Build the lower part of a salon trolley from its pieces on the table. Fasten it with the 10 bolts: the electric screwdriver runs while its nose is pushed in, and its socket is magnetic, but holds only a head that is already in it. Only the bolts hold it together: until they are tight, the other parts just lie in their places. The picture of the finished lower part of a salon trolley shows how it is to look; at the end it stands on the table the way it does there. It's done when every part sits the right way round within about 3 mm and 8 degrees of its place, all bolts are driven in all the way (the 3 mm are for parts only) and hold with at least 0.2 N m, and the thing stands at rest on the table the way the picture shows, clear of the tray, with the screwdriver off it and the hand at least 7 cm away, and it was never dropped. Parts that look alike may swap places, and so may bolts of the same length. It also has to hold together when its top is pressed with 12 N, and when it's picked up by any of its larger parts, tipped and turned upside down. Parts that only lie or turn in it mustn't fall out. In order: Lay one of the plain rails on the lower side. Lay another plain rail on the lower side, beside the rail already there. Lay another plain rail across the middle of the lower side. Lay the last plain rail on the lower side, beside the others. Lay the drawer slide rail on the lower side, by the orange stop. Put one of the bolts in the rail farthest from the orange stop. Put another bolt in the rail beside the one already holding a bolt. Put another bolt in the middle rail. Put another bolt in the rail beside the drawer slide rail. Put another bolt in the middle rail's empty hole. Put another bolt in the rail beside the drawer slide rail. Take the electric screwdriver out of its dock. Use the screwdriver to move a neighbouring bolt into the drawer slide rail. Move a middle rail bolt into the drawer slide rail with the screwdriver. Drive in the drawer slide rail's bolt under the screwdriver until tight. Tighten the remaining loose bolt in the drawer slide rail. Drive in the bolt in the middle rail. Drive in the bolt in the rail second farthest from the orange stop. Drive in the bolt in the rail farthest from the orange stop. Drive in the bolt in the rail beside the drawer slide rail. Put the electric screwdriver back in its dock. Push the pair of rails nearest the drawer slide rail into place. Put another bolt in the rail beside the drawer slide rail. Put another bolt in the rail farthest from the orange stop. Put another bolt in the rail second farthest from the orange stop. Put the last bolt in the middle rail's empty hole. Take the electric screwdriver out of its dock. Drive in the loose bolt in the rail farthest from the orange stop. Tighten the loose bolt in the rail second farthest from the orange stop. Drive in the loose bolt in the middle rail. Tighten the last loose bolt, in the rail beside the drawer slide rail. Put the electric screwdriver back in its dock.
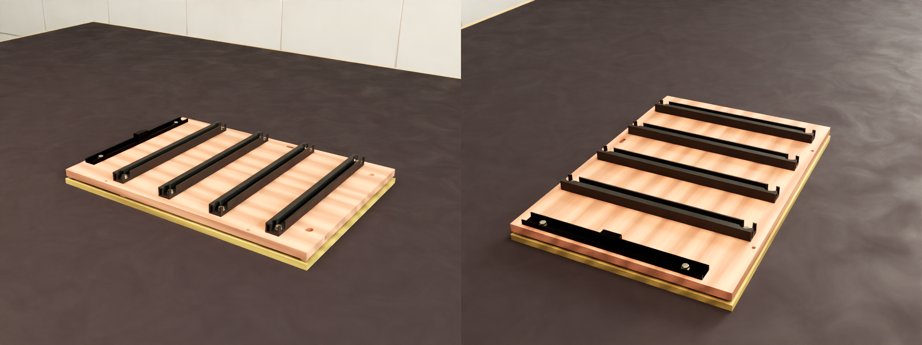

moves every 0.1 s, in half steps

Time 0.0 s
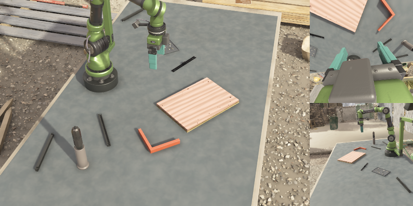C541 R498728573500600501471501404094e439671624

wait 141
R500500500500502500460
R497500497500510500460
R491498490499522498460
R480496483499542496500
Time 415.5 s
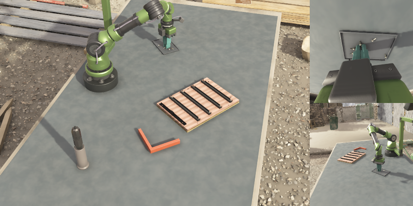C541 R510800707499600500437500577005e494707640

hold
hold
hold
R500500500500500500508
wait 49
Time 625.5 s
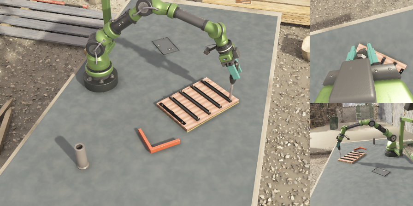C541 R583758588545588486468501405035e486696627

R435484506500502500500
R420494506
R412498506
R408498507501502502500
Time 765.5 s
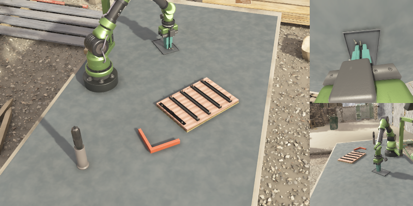C541 R511800707499600499414499448010e470691666

hold
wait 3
R498500501
hold
R499500503
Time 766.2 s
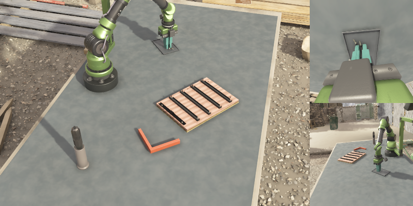C541 R511800707499600499414499448010e470691666

hold
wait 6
R499500498
hold
hold
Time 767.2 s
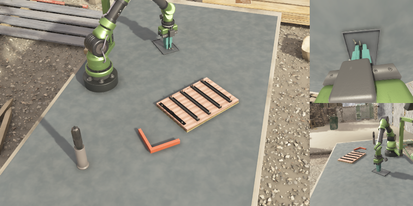C541 R511800707499600499414499448010e470691666

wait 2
R500500500500502500497
R500500500500502500508
hold
R500500500500500500497
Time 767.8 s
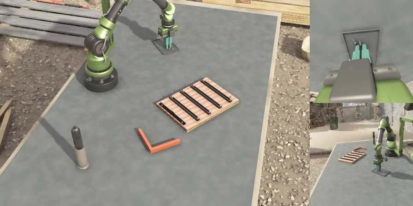C541 R511800707499600499414499449008e470691666

R500500500500500500497
hold
hold
hold
hold
hold
R500500500500500500508
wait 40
R500500500500500500504
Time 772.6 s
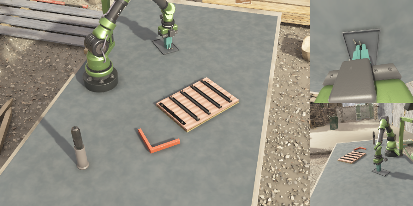C541 R511800707499600499414499449006e470691666

R500494500
R500486500
R501470496502502499500
R503454491503506501500
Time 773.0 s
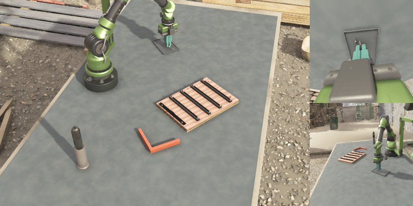C541 R511795706499600500413500450006e469689665

R509444476508514506500
R519440461518526509500
R527440444526538511500
R533442431533548511500
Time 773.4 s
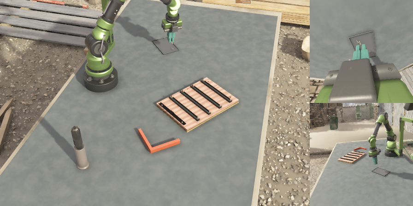C541 R516783697495599516405500470006e466683654

R537448424536552510500
R540456421537554505500
R544468417540556500500
R547480414541558498500
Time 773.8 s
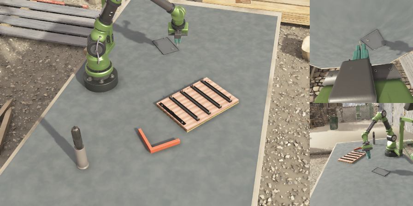C541 R525774680504590544401500510006e462677639

R550488411542558493500
R554490410542560487500
R556492410540560481500
R558498409537560478500
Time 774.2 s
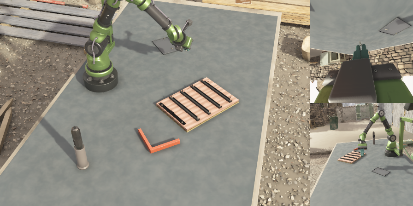C541 R536773661536571561414499551006e460677627

R557506405532558475500
R555516401528556475500
R552522398525554473500
R550526399522552470500
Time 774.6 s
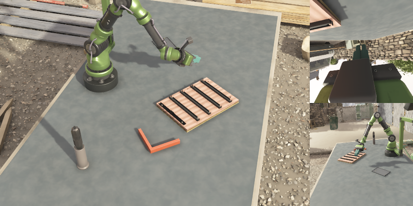C541 R548776640570549552441499581006e465681616

R543532409516546472500
R534538427510536478500
R521538454506522486500
R511536480502510493500
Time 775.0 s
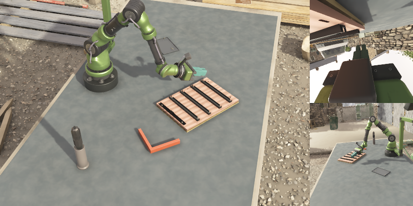C541 R554784627586535537461499592006e475691607

R503528495501504496500
R502518499
R500510500500500500500
hold
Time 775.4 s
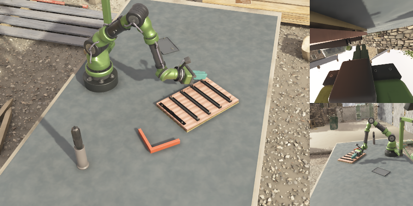C541 R554788626587534536462500592006e478695605

hold
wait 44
R502502499
R502506499
R502508499
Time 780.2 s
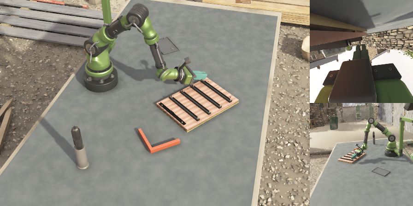C541 R554788626587534536461500592006e479695605

R500510500
R500510500
R500508500
R498506501
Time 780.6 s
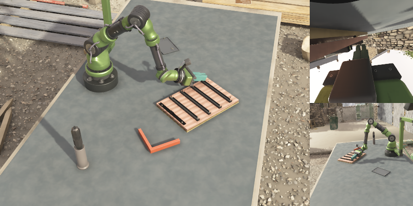C541 R554790626587534536461500592006e480697604

R498506501
R500506500
hold
hold
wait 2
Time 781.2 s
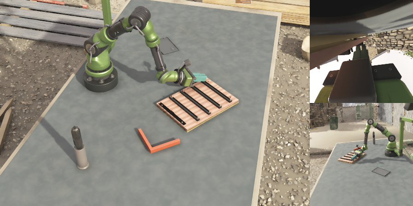C541 R554791626587534536461500592006e480697604

hold
hold
hold
hold
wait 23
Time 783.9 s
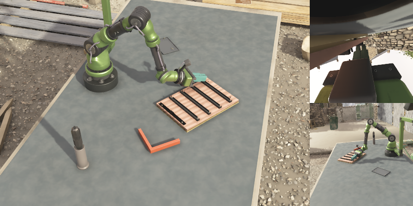C541 R554791626587534536462500592006e480697604

hold
hold
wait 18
R500500500500500500514
R500500500500500500505
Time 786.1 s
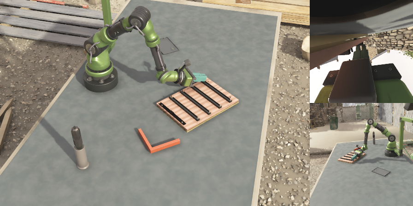C541 R554791626587534536462500592006e480697604

hold
hold
hold
R500496500
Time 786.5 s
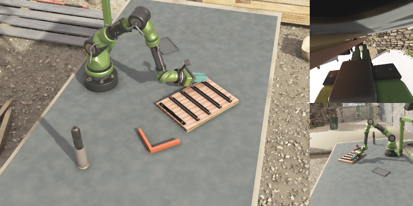C541 R554791626587534536462500592011e480697604

R500490500
R499476503500498500500
R497462509500496500500
R490454530500482500500
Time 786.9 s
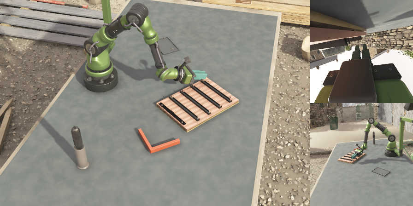C541 R554786627586534537460500592011e477694606

R484452555500466500500
R476456579500450500500
R467458598500436500500
R459466605497428503500
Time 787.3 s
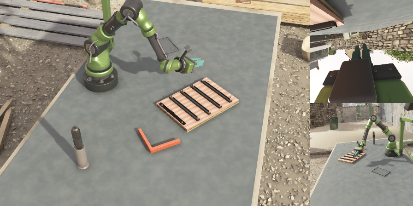C541 R550778640573534560437500577011e472688608

R455476604492428507500
R454490596481430512500
R454500589471430513500
R455506583466430511500
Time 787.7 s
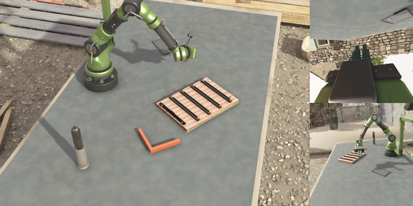C541 R539774663526548584404500530011e474687615

R454508581462430505500
R456512574458432500500
R459516569457434497500
R465522563453438489500
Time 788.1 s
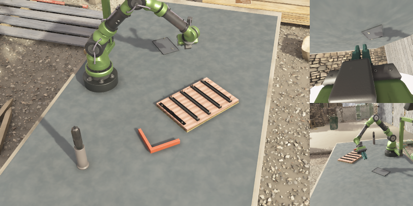C541 R530776679486571569402500480011e477687628

R472528557449444484500
R477534553449446476500
R478536551449448470500
R480536550452450467500
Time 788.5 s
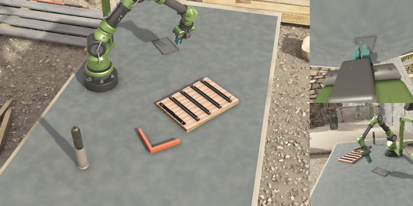C541 R524783691479593529418500442011e477688646

R485536546457454463500
R490540536467462468500
R496542526478472477500
R498536515490486486500
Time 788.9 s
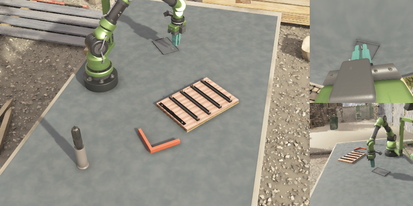C541 R522791699497600501438499422011e473689660

R500526506
R500516500499500498500
hold
hold
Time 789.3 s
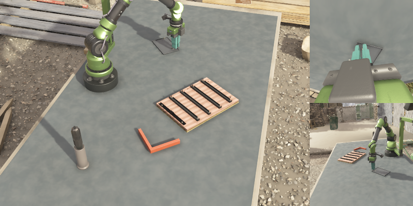C541 R522795700500600500439500421011e473690662

hold
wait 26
R497502503500498500500
R492502507
R481506514500496500500
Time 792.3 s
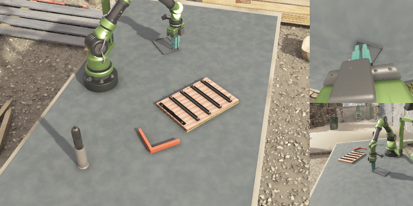C541 R521795700500600500440500420011e473690662

R472508519500496500500
R471510521500494500500
R474512518
R481512514500496500500
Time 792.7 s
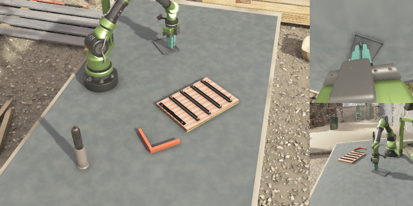C541 R515797704500600500443500418011e471690664

R490514507
R495512504
R498508501
R500504500
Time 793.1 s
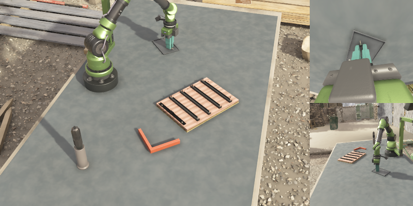C541 R514800705500600500443500418011e471691665

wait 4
R500500500500500500497
R500500500500500500508
hold
hold
hold
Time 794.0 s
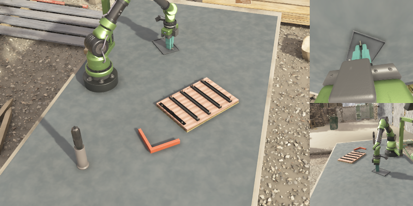C541 R514800705500600500443500418009e471691665

R500500500500500500497
hold
hold
hold
hold
hold
R500500500500500500508
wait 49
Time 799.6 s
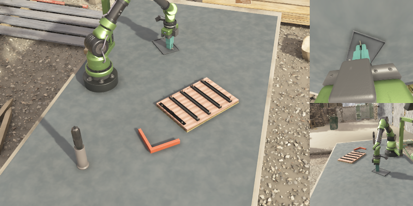C541 R514800705500600500443500418006e471691665

R500496500500500500504
R500486500
R501470497501498502500
R500454492501492504500
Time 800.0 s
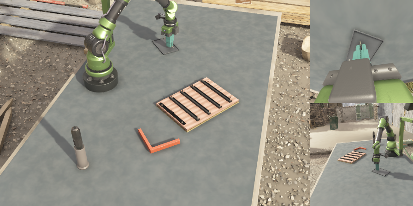C541 R514797705499600500444499417006e471690664

R502446479504482507500
R508450458509464516500
R513456440510446524500
R514462424509434531500
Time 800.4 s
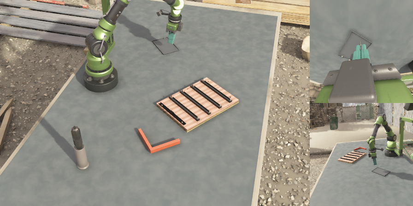C541 R516785695485599504472499404005e471686654

R514470416506428534500
R515476412502428535500
R514480410497426537500
R515484407492426536500
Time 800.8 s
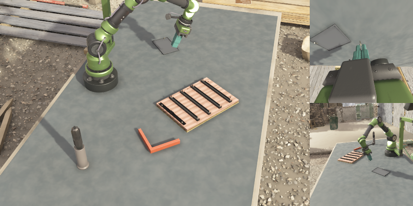C541 R519780676461592490524500403005e480691647

R517490405487426533500
R520494402482426531500
R522496401478426530500
R524496402475426527500
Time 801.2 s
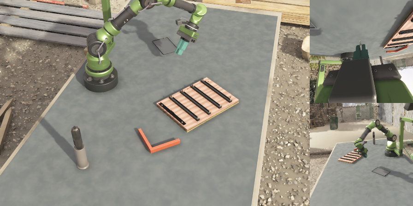C541 R523778656456579457570501429005e486698648

R527496404471424521500
R531498405468424518500
R535500403467424514500
R537504403466424511500
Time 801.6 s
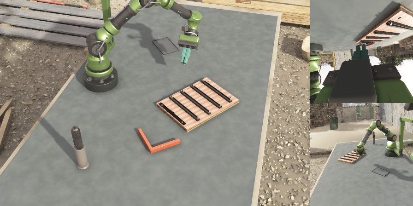C541 R530778635480561423597500475005e486698651

R538506405464424505500
R539506410464426499500
R537510422468432497500
R530520441475442495500
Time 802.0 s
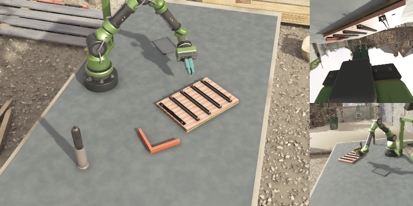C541 R538780617522539411597500524005e482694651

R521532460484458495500
R511540482492478496500e520520498
R503536495497492499500
R500524500
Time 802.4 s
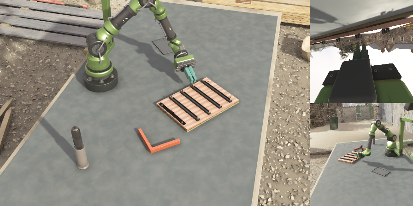C541 R540786613535534413593500538005e486698650

R501512502
R501506502
R500502500
hold
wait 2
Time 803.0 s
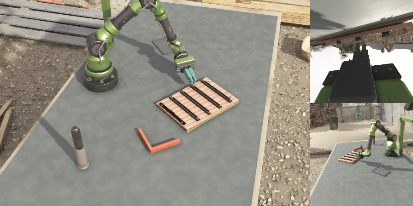C541 R540788613536534413593500538005e486699651

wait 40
R500502500
R500506500
R503508501
R503508501
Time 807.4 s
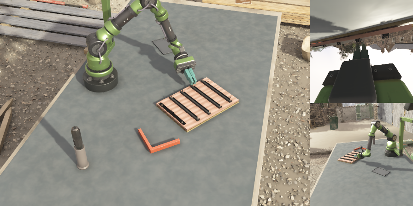C541 R540789613536534413593500538005e487700651

R501508502
R500506500
R500506500
R501504502
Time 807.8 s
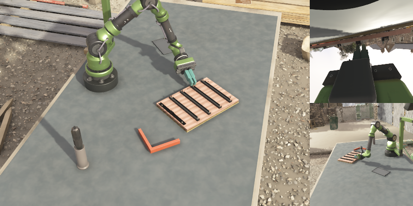C541 R540790613536534413593500538005e488701651

R501504502
hold
hold
hold
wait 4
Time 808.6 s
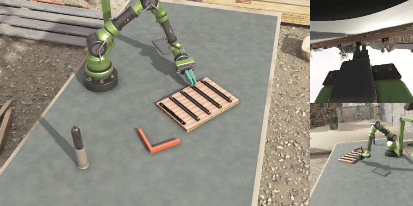C541 R540791613535534413593500538005e488701651

hold
hold
hold
hold
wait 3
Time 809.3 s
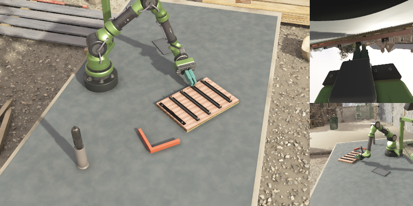C541 R540791613536534413593500538005e488701651

hold
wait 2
R501500502500498500515
R501500502500498500505
hold
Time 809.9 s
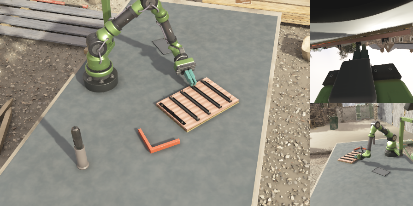C541 R540791614536534413592500539011e488701652

hold
hold
R499494498
R499488498
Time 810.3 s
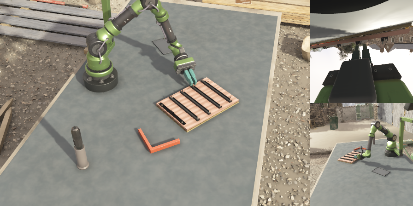C541 R540790614536534413592500539010e488701652

R498476501501504502500
R493466504503508501500
R481462514511520503500
R464468526521534506500
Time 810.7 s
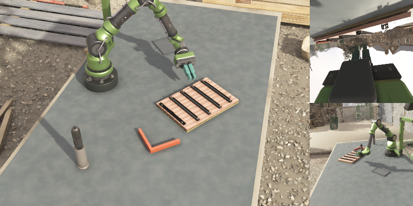C541 R537783616527539412596500529010e484696650

R447476539529550506500
R434484550537560503500
R432488557540566500500
R433488561541570496500
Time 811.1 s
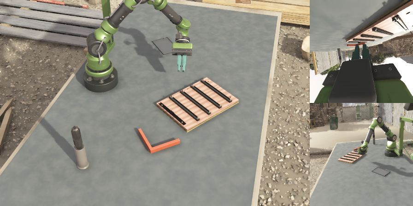C541 R524780626489562422599500485010e480691647

R436490564539570492500
R437490566538570486500
R441490566536570481500
R445490567533570477500
